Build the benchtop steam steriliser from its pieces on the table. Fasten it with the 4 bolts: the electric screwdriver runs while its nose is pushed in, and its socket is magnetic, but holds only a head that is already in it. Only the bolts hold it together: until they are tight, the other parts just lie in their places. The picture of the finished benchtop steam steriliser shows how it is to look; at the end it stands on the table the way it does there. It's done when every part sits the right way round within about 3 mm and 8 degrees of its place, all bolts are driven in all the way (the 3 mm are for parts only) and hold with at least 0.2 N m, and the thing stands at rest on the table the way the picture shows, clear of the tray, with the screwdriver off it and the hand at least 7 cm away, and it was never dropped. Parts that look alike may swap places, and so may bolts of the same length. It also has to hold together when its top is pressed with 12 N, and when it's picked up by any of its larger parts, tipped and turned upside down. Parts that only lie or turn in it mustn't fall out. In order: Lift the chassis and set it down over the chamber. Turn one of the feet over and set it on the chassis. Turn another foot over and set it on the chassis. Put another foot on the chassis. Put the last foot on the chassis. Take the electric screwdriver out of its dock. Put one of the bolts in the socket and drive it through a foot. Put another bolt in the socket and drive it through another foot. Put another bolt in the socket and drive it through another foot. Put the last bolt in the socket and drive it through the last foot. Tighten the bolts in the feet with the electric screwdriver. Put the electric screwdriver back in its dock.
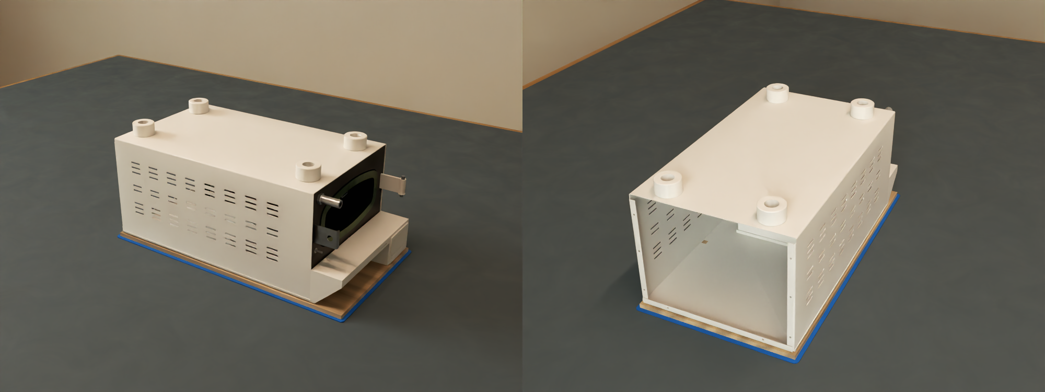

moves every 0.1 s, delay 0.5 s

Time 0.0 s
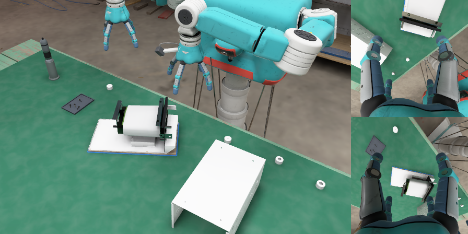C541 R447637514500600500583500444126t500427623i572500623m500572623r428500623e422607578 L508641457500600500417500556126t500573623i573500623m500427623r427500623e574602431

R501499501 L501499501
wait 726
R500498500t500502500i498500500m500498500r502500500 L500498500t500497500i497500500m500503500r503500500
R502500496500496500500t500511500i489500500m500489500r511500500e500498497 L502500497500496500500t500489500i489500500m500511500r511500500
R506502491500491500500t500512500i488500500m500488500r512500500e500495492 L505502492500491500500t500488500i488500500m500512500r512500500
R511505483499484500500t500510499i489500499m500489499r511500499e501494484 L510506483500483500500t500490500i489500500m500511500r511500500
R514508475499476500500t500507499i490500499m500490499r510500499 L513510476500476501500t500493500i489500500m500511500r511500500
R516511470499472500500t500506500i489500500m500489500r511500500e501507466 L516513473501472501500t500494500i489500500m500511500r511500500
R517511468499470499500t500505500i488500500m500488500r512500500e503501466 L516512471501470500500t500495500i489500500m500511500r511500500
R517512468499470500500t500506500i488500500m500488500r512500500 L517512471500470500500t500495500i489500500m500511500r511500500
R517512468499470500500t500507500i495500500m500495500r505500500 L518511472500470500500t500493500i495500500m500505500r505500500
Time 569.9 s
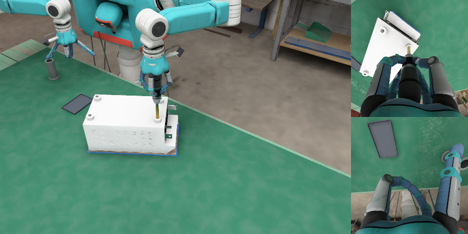C541 R388673542501600500489500599000t500495611i591500613m500505610r406500611e321622568 L483647451502600499597498477022t500517622i518500622m500482622r483500622e537603498

Li463501470m502535474r535501473
Li463501470m502535474r535501473
Li463501470m502535474r535501473
Li463501470m502535474r535501473
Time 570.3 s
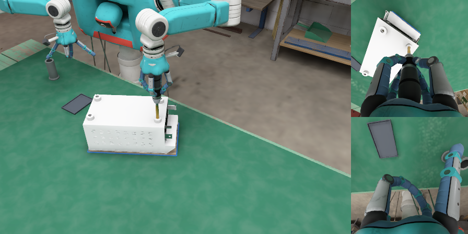C541 R388673542501600500489500599000t500495611i591500613m500505610r406500611e321622568 L483647451502600499597498477022t500517622i518500622m500482622r483500622e537603498

Li463501470m502535474r535501473
Li463501470m502535474r535501473
Li463501470m502535474r535501473
Li463501470m502535474r535501473
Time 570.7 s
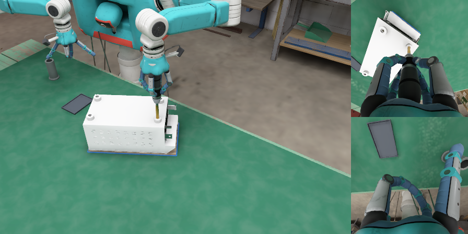C541 R388673542501600500489500599000t500495611i591500613m500505610r406500611e321622568 L483647451502600499597498477022t500517622i518500622m500482622r483500622e537603498

Li463501470m502535474r535501473
Li463501470m502535474r535501473
R497498502500502500500 L501500500i463501470m502535474r535501473
R491497504500504500500 L501495501i463501470m502535474r535501473
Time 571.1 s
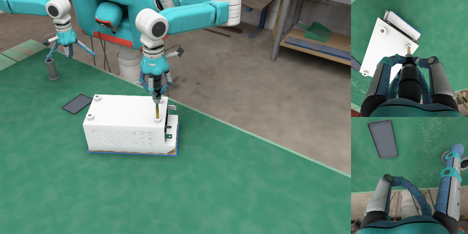C541 R388673542501600500489500599000t500495611i591500613m500505610r406500611e321622568 L483647451502600499597498477022t500517622i518500622m500482622r483500622e537603498

R481496508500507500500 L499487502i463501470m502535474r535501473
R470494512500512500500 L497478503500501500500i463501470m502535474r535501473
R462492516500516500500 L490474509500504500500i463501470m502535474r535501473
R458492518500517500500 L480481518500507500500i463501470m502535474r535501473e492492498
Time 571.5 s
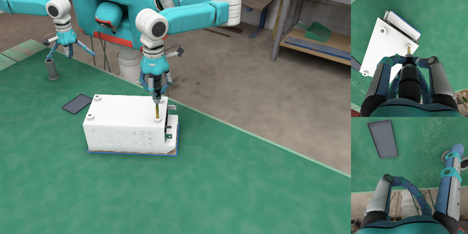C541 R388673542501600500490500600000t500495611i591500613m500505610r406500611e320622569 L483647451502600499597498477022t500517622i518500622m500482622r483500622e537603498

R457493518501518500500 L471489524500510500500i463501470m502535474r535501473
R456493518501518501500 L465494528500513500500i463501470m502535474r535501473
R455492517500517501500 L462496530500514500500i463501470m502535474r535501473
R455493516500517500500 L461498532501515500500i463501470m502535474r535501473
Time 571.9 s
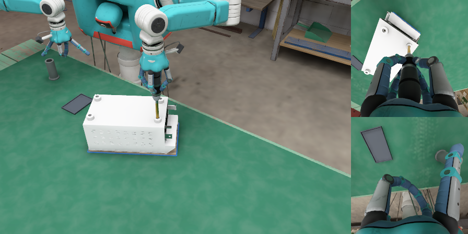C541 R376671546501600500507500600000t500495611i591500613m500505610r406500611e310621579 L481640453502600500597498474022t500517622i518500622m500482622r483500622e536601498

R456493516500518500500 L461498532501515501500i463501470m502535474r535501473
R457493517500518500500 L461498531500515501500i463501470m502535474r535501473
R459492519500517500500 L461498531500514500500i463501470m502535474r535501473
R460492520500516500500 L461497532501514500500i463501470m502535474r535501473
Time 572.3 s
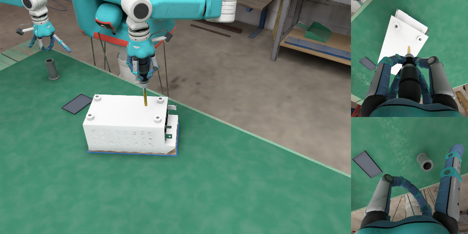C541 R356669554500600500533500594000t500495611i591500613m500505610r406500611e299618598 L467638464502600500590498457022t500517622i518500622m500482622r483500622e530599495

R467494516500514501500e500486535 L462497532501515501500i463501470m502535474r535501473
R478496510500510501500 L462498532500514501500i463501470m502535474r535501473
R488497506500505500500 L462499531500514500500i463501470m502535474r535501473
R495498503 L461499531500515500500i463501470m502535474r535501473
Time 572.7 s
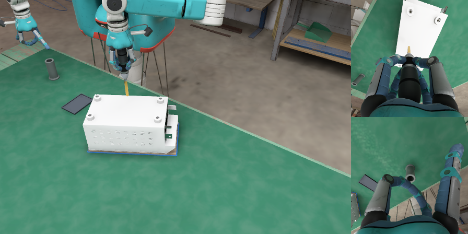C541 R339667560501600500554500584000t500495611i591500613m500505610r406500611e294613620 L452638476501600500580499440022t500517622i518500622m500482622r483500622e518599490

L461498531500515501500i463501470m502535474r535501473
L462499531500514501500i463501470m502535474r535501473
L462499531500514500500i463501470m502535474r535501473
L461499531500515500500i463501470m502535474r535501473
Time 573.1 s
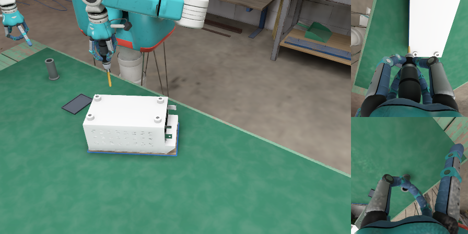C541 R327665566501600500569500572000t500495611i591500613m500505610r406500611e294609631 L432638491501600500563499423022t500517622i518500622m500482622r483500622e502599486

L461499531501515501500i463501470m502535474r535502473
L461499532501514501500i463501470m502535474r535502473
L462499531500514501500i463501470m502535474r535502473
L463499530499514501500i463501470m502535474r535502473
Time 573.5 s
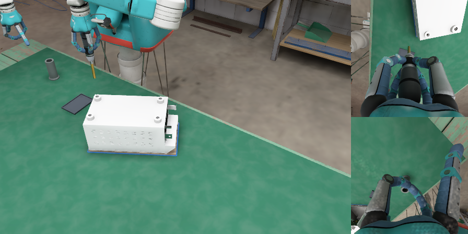C541 R326665566501600500569500572000t500495611i591500613m500505610r406500611e294609632 L418639503501600500547499412022t500517622i518500622m500482622r483500622e484599487

L470499525500511500500i463501470m502535474r535502473
L479499518500508500500i463501470m502535474r535502473
L488498510500505501500i463501470m502535474r535502473
Li463501470m502535474r535502473
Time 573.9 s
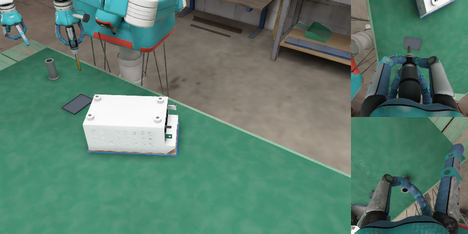C541 R326665566501600500569500572000t500495611i591500613m500505610r406500611e294609632 L400640516501600501526500404022t500517622i518500622m500482622r483500622e464598492

Li463501470m502535474r535502473
Li463501470m502535474r535502473
Li463501470m502535474r535502473
Li463501470m502535474r535502473
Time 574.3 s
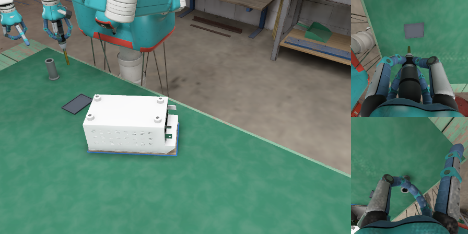C541 R326665566501600500569500572000t500495611i591500613m500505610r406500611e294609632 L388640526501600500511500401022t500517622i518500622m500482622r483500622e453598498

Li463501470m502535474r535502473
Li463501470m502535474r535502473
Li463501470m502535474r535502473
Li463501470m502535474r535502473
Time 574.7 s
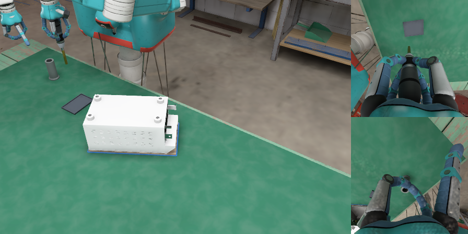C541 R326665566501600500569500572000t500495611i591500613m500505610r406500611e294609632 L388640526500600500511500401022t500517622i518500622m500482622r483500622e453598498

Li463501470m502535474r535502473
Li463501470m502535474r535502473
Li463501470m502535474r535502473
Li463501470m502535474r535502473
Li463502470m502535474r535502473
Li463502470m502535474r535502473
Li463502470m502535474r535502473
Li463502470m502535474r535502473 B494500500
Li463502470m502535474r535502473 B486500500
Li463502470m502535474r535502473 B484500500
Li463502470m502535474r535502473 B491500499
R499500501500501500500 L498499500i463502470m502535474r535502473 B498500493
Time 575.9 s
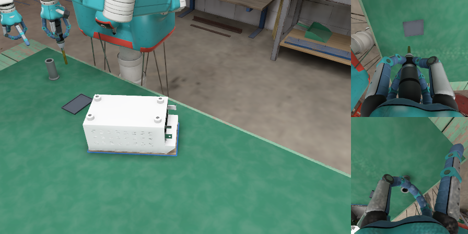C541 R326665566501600500569500572000t500495611i591500613m500505610r406500611e294609632 L388640526500600500511500401022t500517622i518500622m500482622r483500622e453598498

R496500504501502500500 L493500500500502499500i463502470m502535474r535502473 B500500480
R495498516500504500500 L489498508500504500500i463502470m502535474r535502473 B499500465
R495497526499505500500 L487495516500505500500i463502470m502535474r535502473 B499498454
R494499525500505500500 L486497515500505500500i463502470m502535474r535502473 B500497444
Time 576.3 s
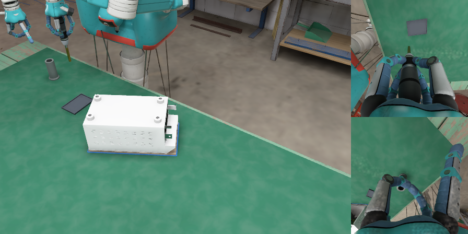C541 R329664572500600499569500572000t500495611i591500613m500505610r406500611e297609636 L391640531500600500510500401022t500517622i518500622m500482622r483500622e456598502

R493500521501505500500 L485499511500505500500i463502470m502535474r535502473 B501496434
R495499521500505500500 L487499512500505500500i463502470m502535474r535502473 B501495427
R499497517500504500500 L492497512500504501500i463502470m502535474r535502473 B501492428
R499498510 L495497508i463502470m502535474r535502473 B500489432
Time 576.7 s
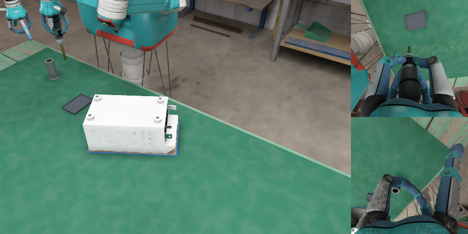C541 R325665591500600499580500560000t500495611i591500613m500505610r406500611e302606655 L379640541501600500494500400022t500517622i518500622m500482622r483500622e443598504

R496499503500500500500 L496498503i463502470m502535474r535502473 B500487435
R496499500500499500500 L498498501500499500500i463502470m502535474r535502473 B501485439
R497498497500498500500 L501497499499498500500i463502470m502535474r535502473 B501483449
R494498491500497500500 L502498494500496500500i463502469m502535474r535502472 B501481464
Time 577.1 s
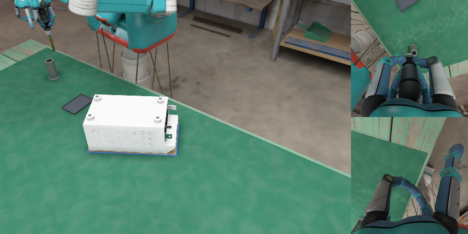C541 R324665619500600500593500538000t500495611i591500613m500505610r406500611e322602691 L364640557501600500469500405022t500517622i518500622m500482622r483500622e418598511

R493498485500495501500 L504498489500495500500i463502469m502535474r535502472 B502480471
R494498485500495501500 L505498490500496500500i463502470m502535474r535502473 B503479483
R494499483500495500500 L505498488500495500500i463502470m502535474r535502473
R494498482500496500500 L506498487500495500500i463502470m502535474r535502473
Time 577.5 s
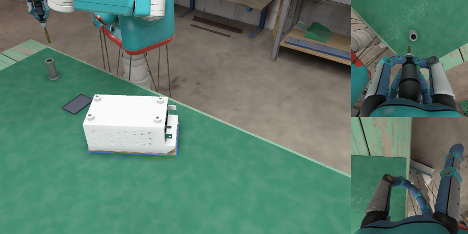C541 R327665639501600500598499522000t500495611i591500613m500505610r406500611e340602709 L356640571501600499454500411022t500517622i518500622m500482622r483500622e402598516

R497498487500497500500 L506497491500496500500i463502469m502535474r535502472
R499498493500498500500 L503497496i463502469m502535474r535502472
L502497499i463502469m502535474r535502472
R500498499 Li463502470m502535474r535502473
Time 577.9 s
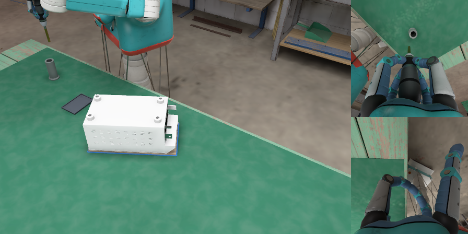C541 R326665637500600500597500524000t500495611i591500613m500505610r406500611e340606709 L356640570501600500456500410022t500517622i518500622m500482622r483500622e400598513

Li463502470m502535474r535502473
Li463502469m502535474r535502472
L500498500i463502469m502535474r536502472
L501498500i463502469m502535474r535502472 B500500500
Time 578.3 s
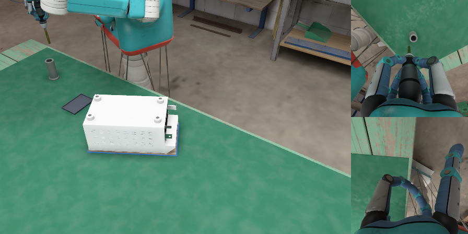C541 R325665633500600500596500527000t500495611i591500613m500505610r406500611e336608705 L358640568501600500459500409022t500517622i518500622m500482622r483500622e401598511

Li463502469m502535474r535502472
R502498502 Li463502469m502535474r535502472
R500499499 L500500499i463502469m502535474r535502472
L497507494i463502469m502535474r535502472
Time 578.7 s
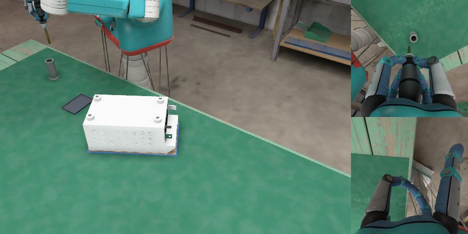C541 R325665633500600500596500527000t500495611i591500613m500505610r406500611e336608705 L358640567501600500459500409022t500517622i518500622m500482622r483500622e401598510

L497513492499499501500i463502469m502535474r535502472
L496521490i463502469m502535474r535502472
L495524490499500501500i463502469m502535474r536502472
L496519492i463502469m502535474r536502472
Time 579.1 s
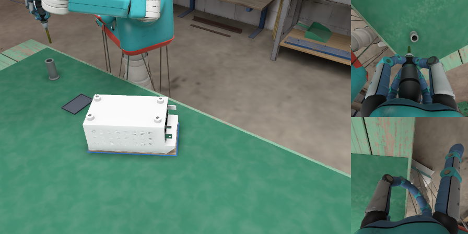C541 R325665634500600500596500527000t500495611i591500613m500505610r406500611e337608705 L358641568501600500458500409022t500517622i518500622m500482622r483500622e401598511

L498510496i463502469m502535474r535502472
R502498502 L500502500i463502469m502535474r535502472
Li463502469m502535474r535502472
Li463502469m502535474r536502472
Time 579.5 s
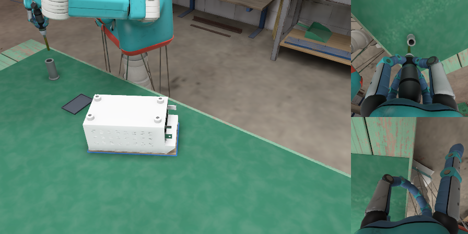C541 R325665633500600500596500527000t500495611i591500613m500505610r406500611e336608705 L356650563500600499459499409022t500517622i518500622m500482622r483500622e401603507

Li463502469m502535474r536502472
Li463502469m502535474r536502472
Li463502469m502535474r535502472
Li463502469m502535474r536502472
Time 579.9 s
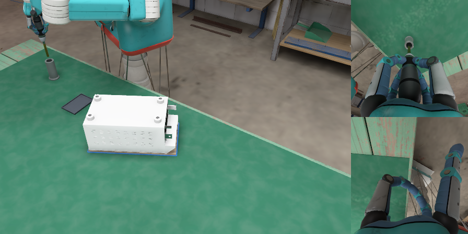C541 R325665633500600500596500527000t500495611i591500613m500505610r406500611e336608705 L355653562499600499459498409022t500517622i518500622m500482622r483500622e401604507

Li463502469m502535474r536502472
Li463502470m502535474r536502472
Li463502470m502535474r536502472
L501498501i463502469m502535474r536502472
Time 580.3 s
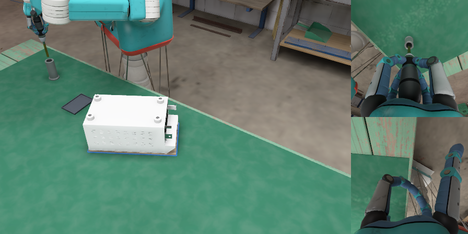C541 R325665633500600500596500527000t500495611i591500613m500505610r406500611e336608705 L355653562499600499459499409022t500517622i518500622m500482622r483500622e401605507

L501502501i463502469m502535474r535502472
L500507500i463502469m502535474r536502472
L500515500i463502470m502535474r536502472
L501521501i463502470m502535474r536502472
